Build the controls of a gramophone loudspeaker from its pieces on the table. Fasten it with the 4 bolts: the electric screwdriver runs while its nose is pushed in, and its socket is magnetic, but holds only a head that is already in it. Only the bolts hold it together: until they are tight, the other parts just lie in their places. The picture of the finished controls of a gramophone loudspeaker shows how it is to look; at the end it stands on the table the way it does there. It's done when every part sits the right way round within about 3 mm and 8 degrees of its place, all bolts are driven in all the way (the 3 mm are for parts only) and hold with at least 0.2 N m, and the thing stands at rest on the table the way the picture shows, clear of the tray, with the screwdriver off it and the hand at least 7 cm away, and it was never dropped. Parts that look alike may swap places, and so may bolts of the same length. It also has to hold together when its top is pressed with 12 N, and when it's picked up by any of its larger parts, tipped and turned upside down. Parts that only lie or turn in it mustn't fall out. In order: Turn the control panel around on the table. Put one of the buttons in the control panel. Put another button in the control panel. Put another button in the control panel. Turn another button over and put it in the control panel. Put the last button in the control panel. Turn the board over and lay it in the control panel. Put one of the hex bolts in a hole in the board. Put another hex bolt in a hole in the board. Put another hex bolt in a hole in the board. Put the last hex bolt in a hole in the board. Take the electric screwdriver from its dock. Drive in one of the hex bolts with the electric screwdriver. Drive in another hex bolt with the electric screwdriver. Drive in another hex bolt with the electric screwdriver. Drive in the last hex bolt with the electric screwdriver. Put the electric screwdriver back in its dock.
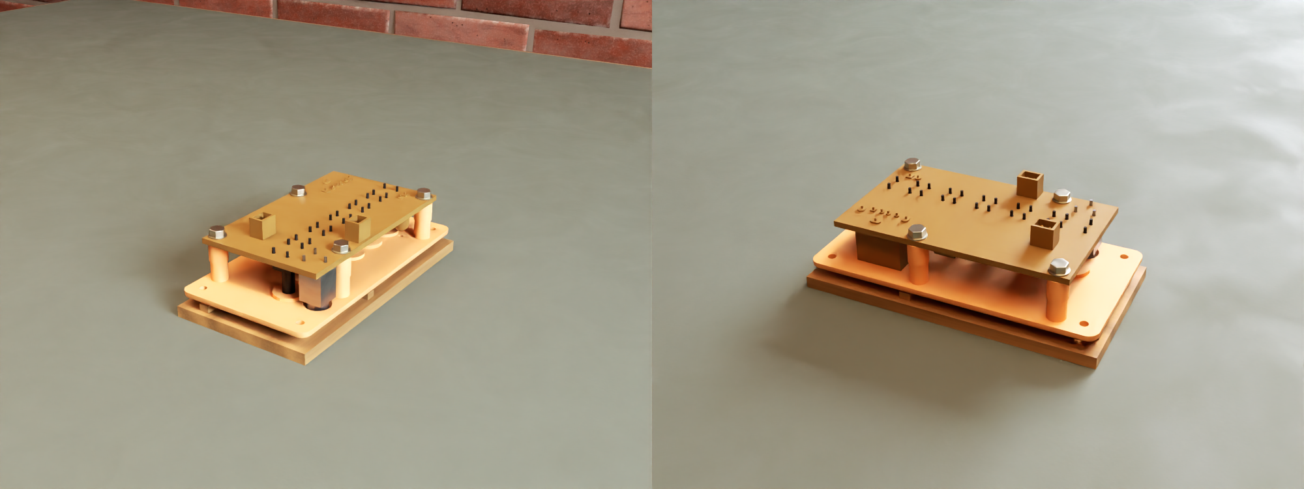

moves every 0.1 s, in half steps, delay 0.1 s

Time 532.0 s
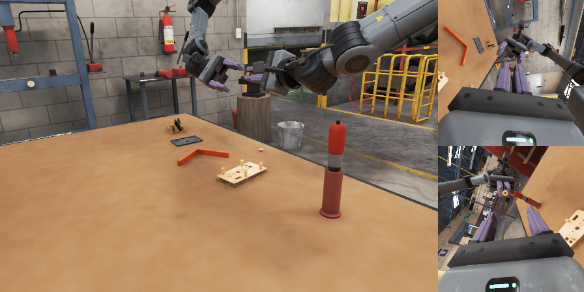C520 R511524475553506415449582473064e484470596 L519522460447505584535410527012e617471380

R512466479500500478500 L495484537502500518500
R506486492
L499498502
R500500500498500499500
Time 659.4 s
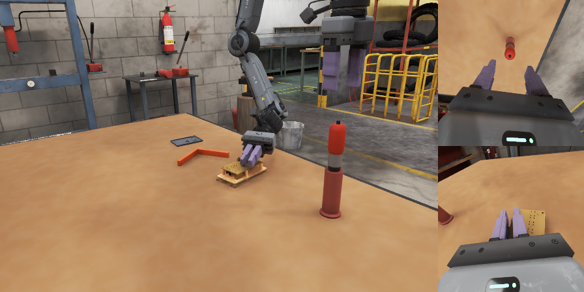C520 R516586453456529415411499546014e523507551 L562527408500600501585500553062e617434367

hold
hold
hold
hold
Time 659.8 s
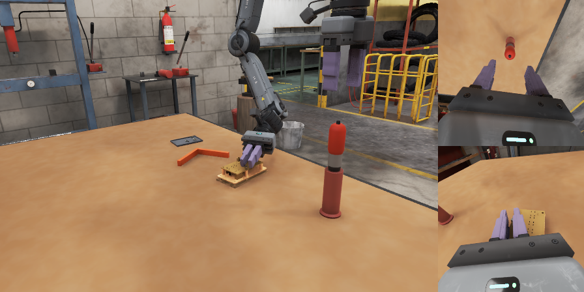C520 R516586453456529415411499546014e523507551 L562527408500600501585500553062e617434367

hold
hold
hold
hold
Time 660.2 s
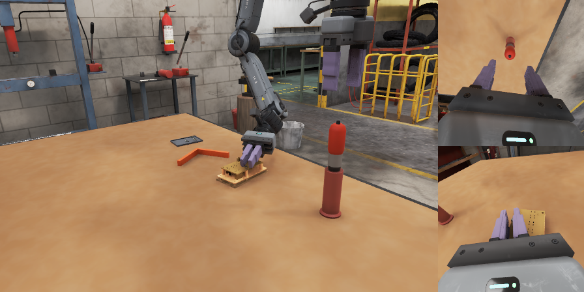C520 R516586453456529415411499546014e523507551 L562527408500600501585500553062e617434367

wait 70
R500498500
R500494500
R499484502
R499472502
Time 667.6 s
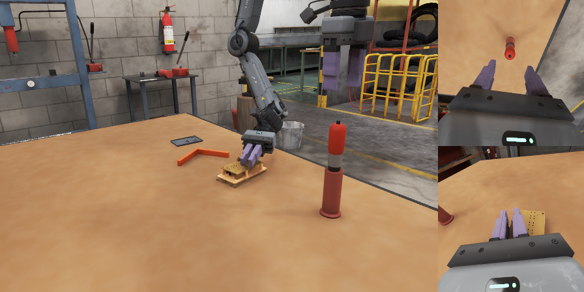C520 R516584453456529415411499546014e521507552 L562527408500600501585500553062e617434367

R492468512502500494500
R482470531505504482500e435476543
R467476553510508471500
R460486572511512462500
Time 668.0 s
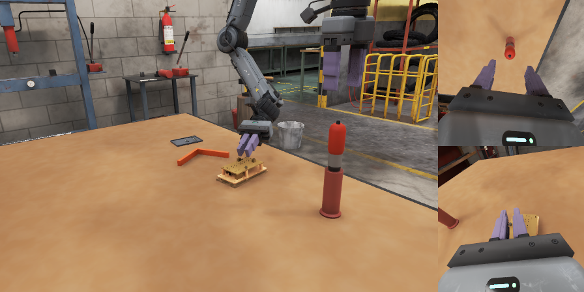C520 R512577459458539418413509549014e508502562 L562527408500600501585500553062e617434367

R455494583513516456500
R453498589517520453500
R450498589518522454500
R450498589517524456500e452434576
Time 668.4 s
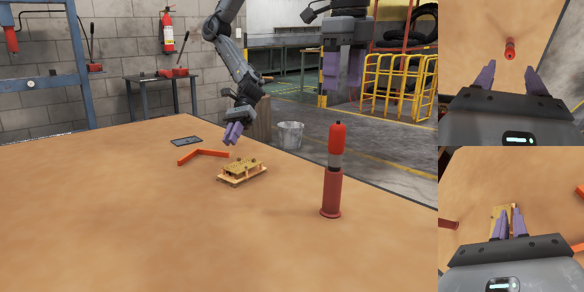C520 R501576479464562430429530564014e495490581 L562527408500600501585500553062e617434367

R451502592519528457500
R450504594520530458500
R451506595520530458500
R450508597521532461500
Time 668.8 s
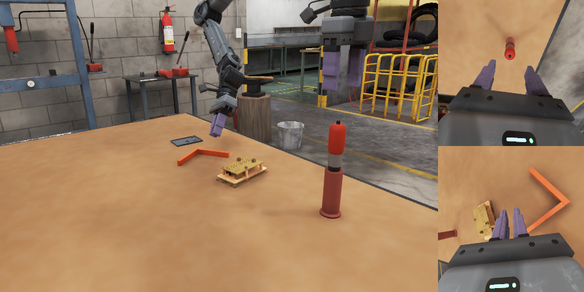C520 R490577500473581448457538582014e488475596 L562527408500600501585500553062e617434367

R449510596524534463500
R453514593525536466500e482456519
R453514593525538469500
R451516592529538471500
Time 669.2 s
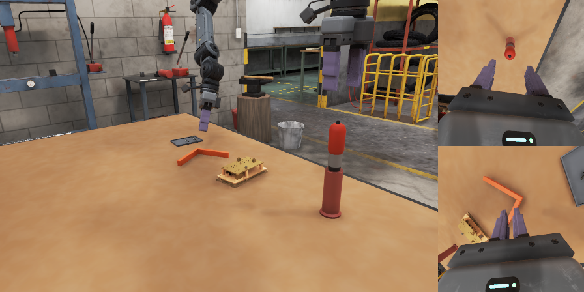C520 R479579521484594470490529595014e485465602 L562527408500600501585500553062e617434367

R451518592529536474500
R452518591528536476500
R459522583526534479500
R468528563522528486500
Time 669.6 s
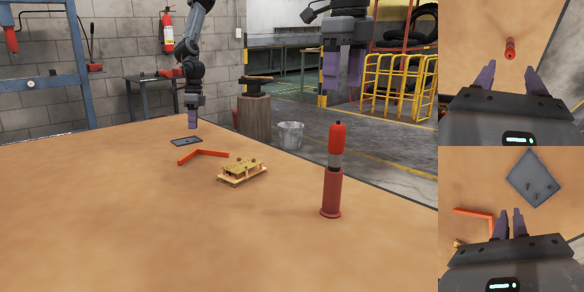C520 R469583541496600493521508598014e483463601 L562527408500600501585500553062e617434367

R479532539516518491500
R491528521508508496500
R497520508
hold
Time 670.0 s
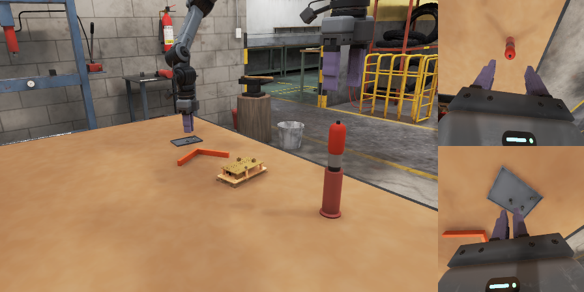C520 R466589546500600500529500596014e483466598 L562527408500600501585500553062e617434367

hold
hold
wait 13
R500502500
R496506502
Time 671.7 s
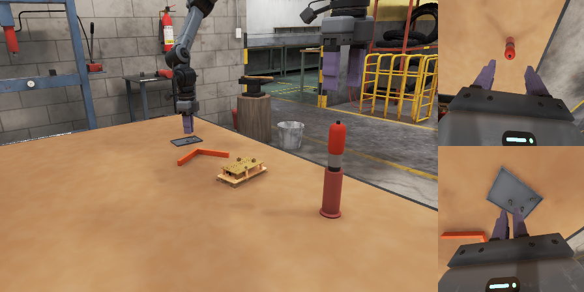C520 R466589546500600500529500596014e483466597 L562527408500600501585500553062e617434367

R491510503
R482516505
R476522508
R476524508502498501500
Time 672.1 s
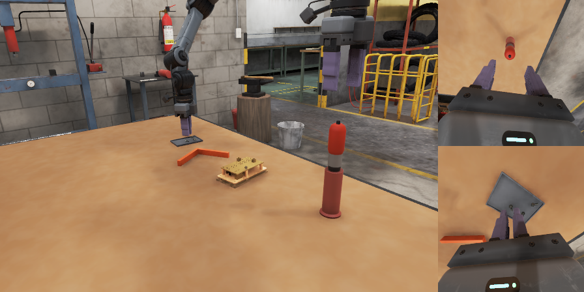C520 R462593547500600500529500596014e482468595 L562527408500600501585500553062e617434367

R482522505
R489520502
R496518502
R499514502
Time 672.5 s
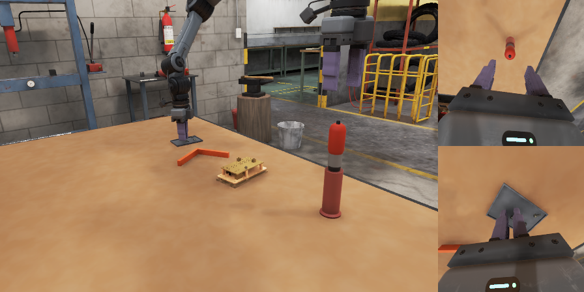C520 R460597548500600500528500596014e482471592 L562527408500600501585500553062e617434367

R500512500
R500508500
R500504500
hold
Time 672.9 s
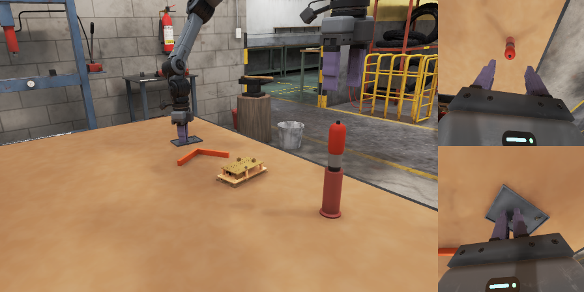C520 R460599548500600500528500596014e483472591 L562527408500600501585500553062e617434367

R500502500500500500486
hold
hold
hold
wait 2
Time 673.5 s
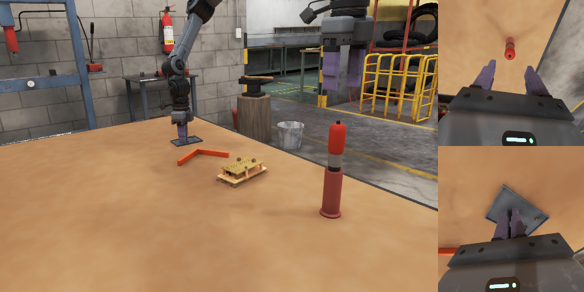C520 R460599548500600500528500596008e483472591 L562527408500600501585500553062e617434367

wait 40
R500500500
R500488500
R500474500
R500454500
R503440495497498501500
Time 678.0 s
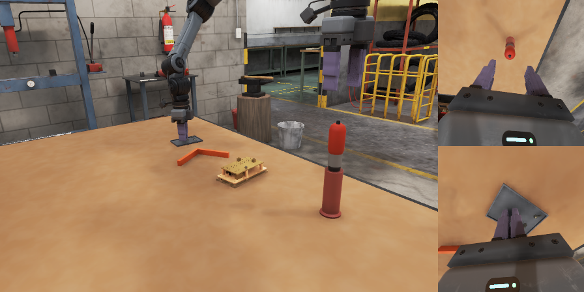C520 R460595548500600500528500596008e482468594 L562527408500600501585500553062e617434367

R517442482494492506500e497462534
R533452464491488511500
R551464448486482517500
R562472435483476522500
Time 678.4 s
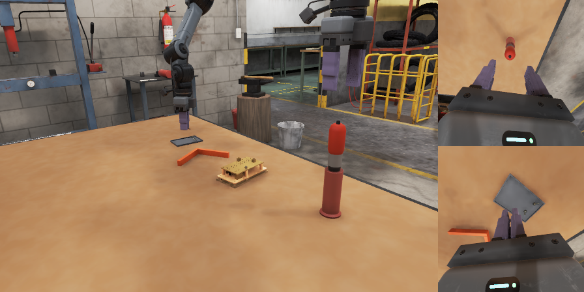C520 R465583542493600494521507598008e483462602 L562527408500600501585500553062e617434367

R569480428481474526500
R570482427481474528500
R570482427482474531500
R569484428483476532500e515534488
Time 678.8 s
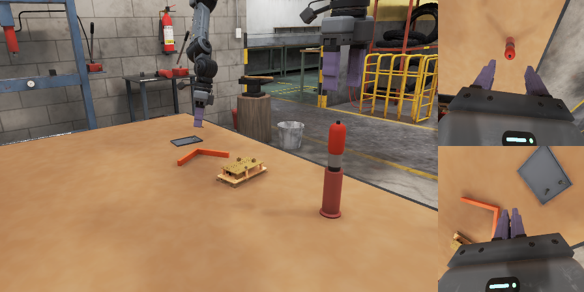C520 R480578527476595478498522598008e487465604 L562527408500600501585500553062e617434367

R569488428485476531500
R567490427486476532500e529570467
R570494427487478534500e554592462
R574496429487480537500
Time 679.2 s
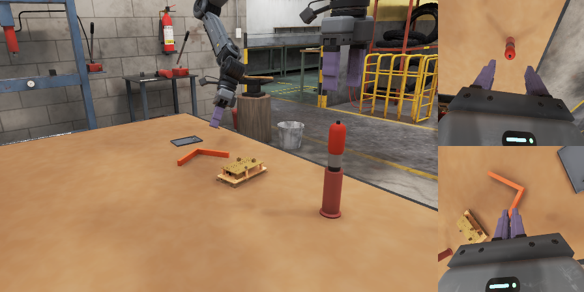C520 R496575511461584463475529592008e494479598 L561527408500600501585500553062e617434367

R572498428489480538500
R570502427491480539500
R570504427491482542500e590582423
R572506428491482542500e615574439
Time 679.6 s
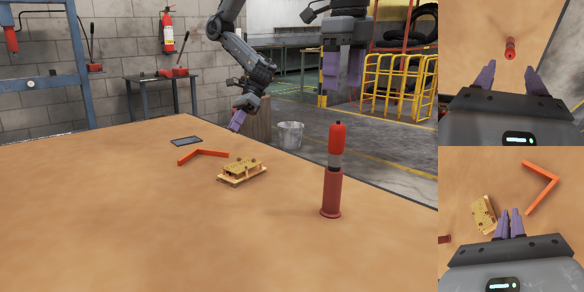C520 R512575495446568450453526585008e509498581 L561527408500600501585500553062e616434367

R574508429494484542500e629560451
R571508429494486542500e634548450
R571510429494488542500e637534445
R571512432495488540500e639520436
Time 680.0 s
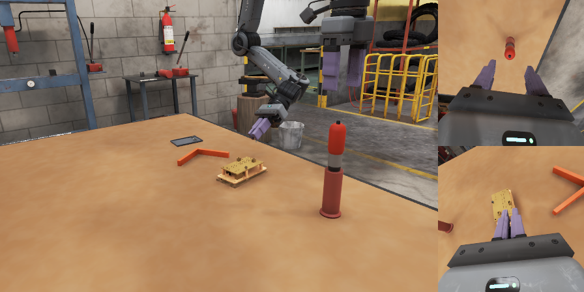C520 R527576480434546440438513577008e538509569 L562527408500600501585500553062e617434367

R561508447498490532500e615504439
R543506464498494521500
R520504480499498512500e544498469
hold
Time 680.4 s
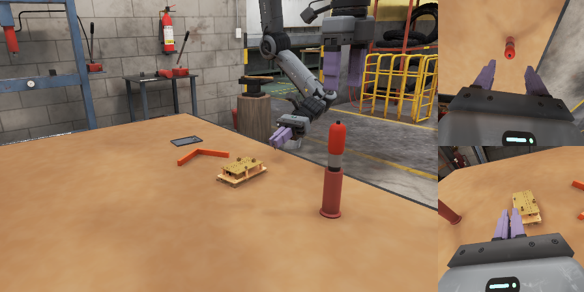C520 R539578469430530435432500574008e557510558 L562527408500600501585500553062e617434367

hold
hold
hold
hold
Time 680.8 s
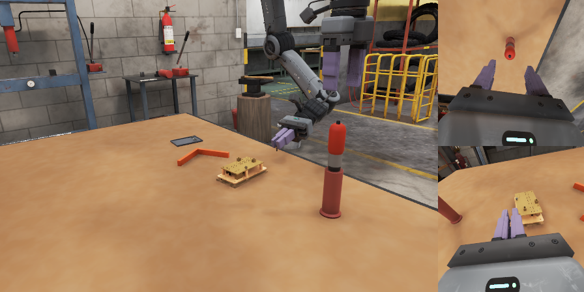C520 R539578469429530436432499574008e557510559 L562527408500600501585500553062e617434367

hold
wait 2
R497502498
R489504495
R475504491
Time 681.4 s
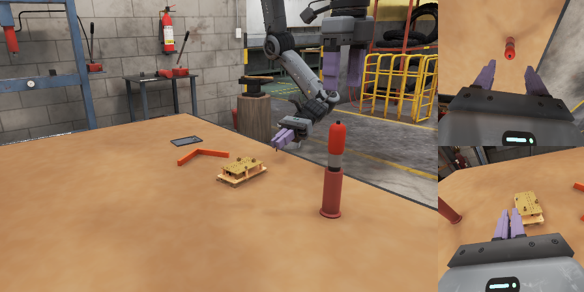C520 R538578468429530436433500574008e557510558 L562527408500600501585500553062e617434367

R458508484500498500500
R450512481
R456514483
R472516488
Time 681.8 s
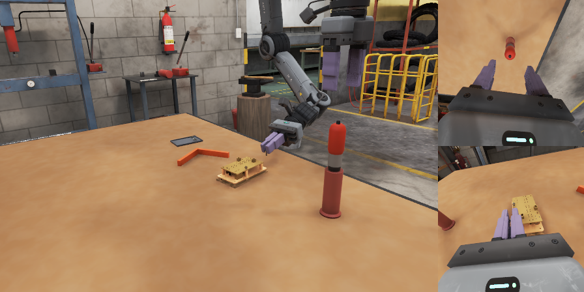C520 R528581465430529435432500573008e552510556 L562527408500600501585500553062e617434367

R487516494
R496516499
R498514499
R500510500
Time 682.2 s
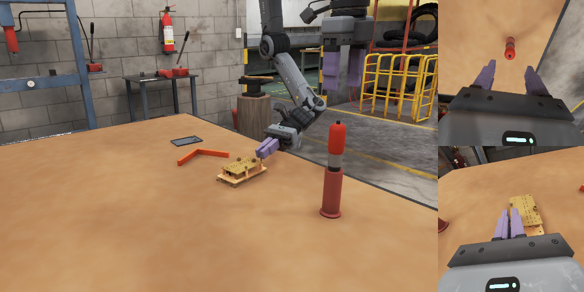C520 R527584464430529435432500573008e552510553 L562527408500600501585500553062e617434367

R500508500
R502508501
hold
R500510500
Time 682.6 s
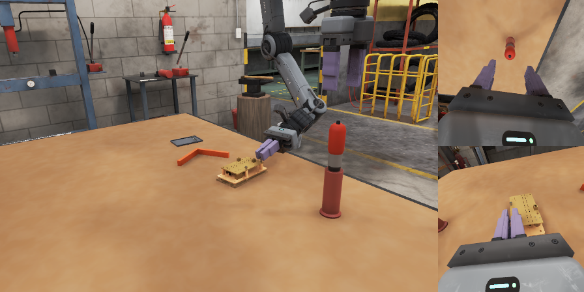C520 R527585464430528435432500573008e554510552 L562527408500600501585500553062e617434367

hold
hold
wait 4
R499508504
R497506505
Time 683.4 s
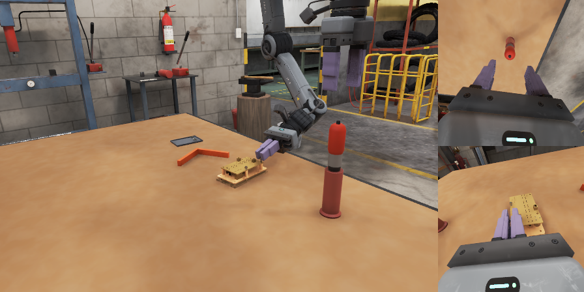C520 R527585464429528435432500573008e553510552 L562527408500600501585500553062e617434367

R495506504 L500500500
R496506499
R497506498
R499506494
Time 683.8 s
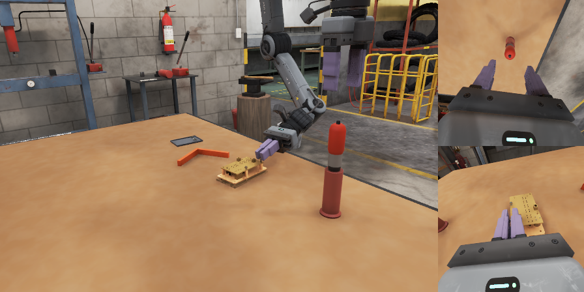C520 R527585464430529435432500573008e553510552 L562527408500600501585500553062e617434367

R502506497
R504504498
R507504500
R506504502
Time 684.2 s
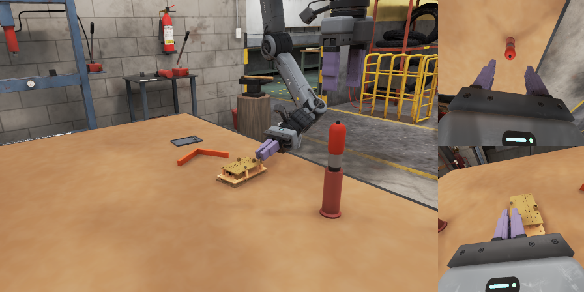C520 R527585464429529435432499574008e554510552 L561527408500600501585500553062e617434367

R504504505
R503504507
R501504506
R498504503
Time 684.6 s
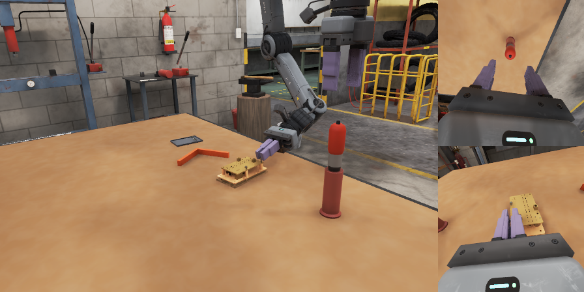C520 R527585464430529435432500573008e553510553 L562527407500600501585500553062e617434367

R496502499
R497500498
R498500496
R499498494
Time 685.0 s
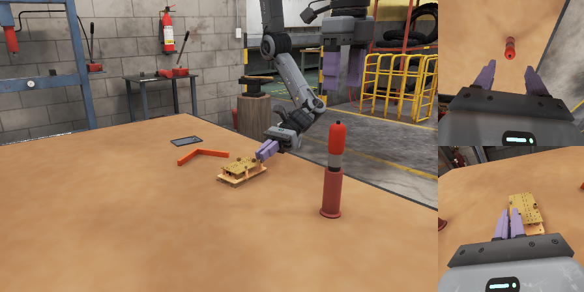C520 R526585464430530435432500573008e553510552 L562527408500600501585500553062e617434367

R502498497
R504500498
R504500501
R503500502
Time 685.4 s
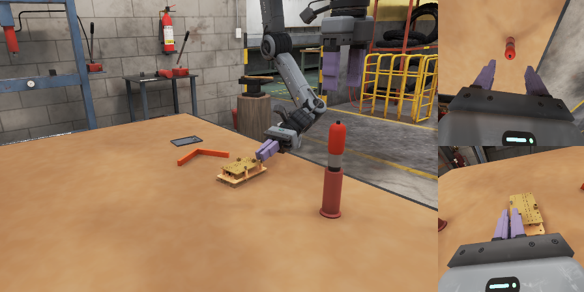C520 R527585464430529435432499573008e554510552 L562527408500600501585500553062e617434367

hold
R501502503
hold
hold
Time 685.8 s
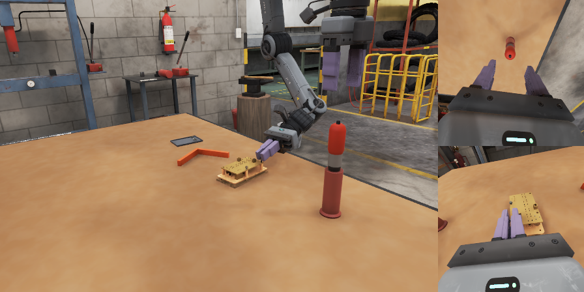C520 R527585464430529435432500573008e553510552 L562527407500600501585500553062e617434367

R500502500
hold
R498502499
hold
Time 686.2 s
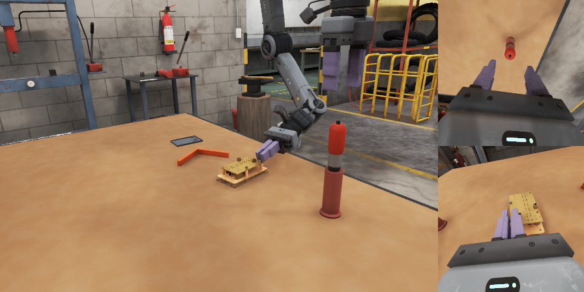C520 R527586464430530435432499573008e554510552 L562527408500600501585500553062e617434367

R500502500
hold
R500500500
hold
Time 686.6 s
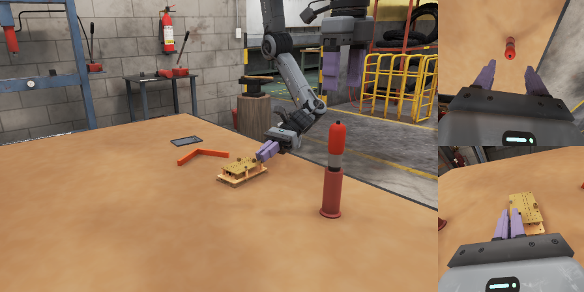C520 R527586464430530435432500573008e554510551 L562527408500600501585500553062e617434367

hold
R500500500500500500515
R500500500500500500506
hold
